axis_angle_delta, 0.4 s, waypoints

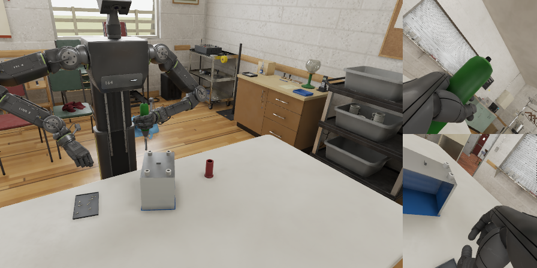R 364 -240 186, 6 19 -98, 92 37 12, 4, tips 15 28 90, 15 52 92, 6 36 62, -8 34 56, -18 33 50. L 338 -27 344, 9 -99 10, -97 -10 -21, 0, tips 13 -45 102, 17 -65 105, 3 -39 104, -10 -50 102, -23 -52 91. Base. Camera 1340 -369 791, -74 51 -44, 54 84 5

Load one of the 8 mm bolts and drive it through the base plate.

right position: 0.2 -2.9 -0.4; rotation: -0.65 0.13 0.75 16.8; gripper: 0.3; thumb: 0.0 0.0 0.0; index: 0.0 0.0 0.0; middle: 0.0 0.0 0.0; ring: 0.0 0.0 0.0; little: 0.0 0.0 0.0
left position: 0.0 0.0 0.0; rotation: 0.33 -0.94 0.00 0.4; thumb: 0.0 -2.5 -1.4; index: 0.0 0.8 0.0; middle: 0.2 1.3 -0.8; ring: 0.0 0.0 0.0; little: 0.0 0.0 0.0
base: 0.0 0.0 0.0
